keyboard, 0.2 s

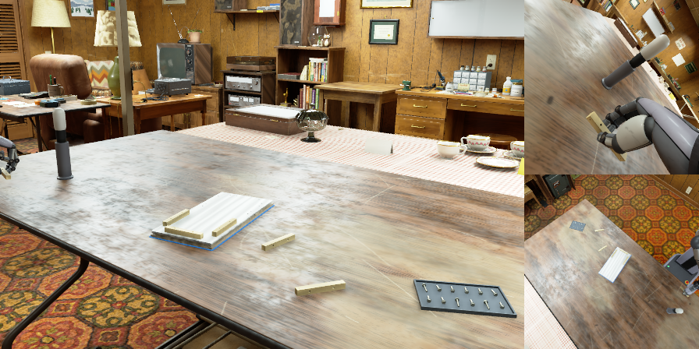R -699 371 1317, 0 100 1, 75 0 66, 7, tips 13 28 104, 20 48 105, 5 47 106, -8 36 47. Base. Camera 438, 0 27 96, 100 -1 0

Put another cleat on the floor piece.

> a1 x7 B 6 -14 0.0
